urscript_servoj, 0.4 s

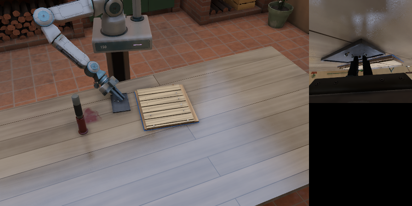R joints 71 86 43 127 -17 -5 82, 440 14 18, 41 65 -64, -85 53 0, 10. Torso joints 604. Base. Camera 1711 56 1097, -74 8 -66, 12 99 0
servoj([1.2409, 1.4935, 0.7480, 2.2183, -0.3035, -0.0889, 1.4375])
rq_move(231)
set_torso([0.604])
set_base([0.000, 0.000, 0.0000])

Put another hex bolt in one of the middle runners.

servoj([1.2479, 1.4923, 0.7480, 2.2159, -0.3048, -0.0812, 1.4356])
set_base([0.000, 0.000, 0.0001])
